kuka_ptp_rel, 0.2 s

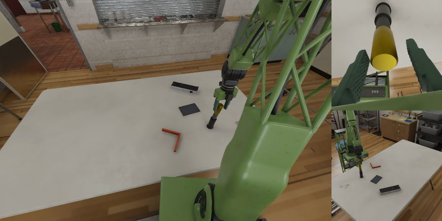R joints 11 21 135 -6 31 -23, 539 -111 196, -12 -2 -99, 28 -96 -1, 60. Torso joints 587. Base. Head 2 48. Camera 19 197 747, 67 2 -74, 3 -100 0

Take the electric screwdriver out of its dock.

PTP_REL {A1 -0.09, A2 1.83, A3 0.94, A4 -0.43, A5 -2.78, A6 0.59}
